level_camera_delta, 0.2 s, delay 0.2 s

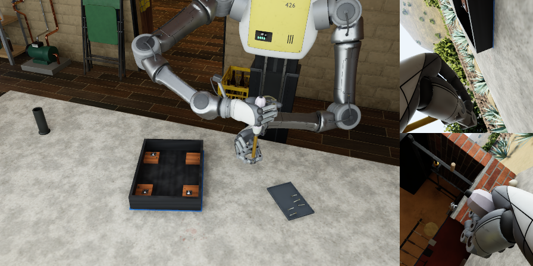R 241 526 865, 95 -4 31, 31 -3 -95, 0, tips 23 66 114, 22 44 69, 6 43 69, -10 40 64. L 176 734 838, 19 31 -93, 98 2 21, 0, tips 19 -46 122, 20 -57 123, 7 -48 70, -11 -45 63. Base. Camera 863, 0 59 81, 100 0 0

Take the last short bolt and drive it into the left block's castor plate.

R500500500500500501500t501503498i500506493m500504497r499507493 L499495499502499499500t502496498i501504498m500500500r500500500
